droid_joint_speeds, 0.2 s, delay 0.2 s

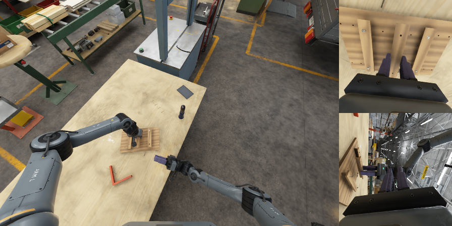R joints 8 25 -77 76 12 50 88, 276 82 169, 27 92 27, -45 -13 89, 14. L joints 59 36 -102 78 -55 -17 129, 442 241 58, 0 0 -100, 0 100 0, 28. Torso joints 576. Base. Head 0 64. Camera 222 0 928, 44 0 -90, 0 -100 0

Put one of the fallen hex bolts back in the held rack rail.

[0.00, 0.00, 0.00, 0.00, 0.00, 0.00, 0.00, 0.85, 0.10, 0.10, 0.09, 0.23, -0.19, -0.02, 0.12, 0.81, -0.001, 0.000, 0.000, 0.00, 0.00, 0.00]
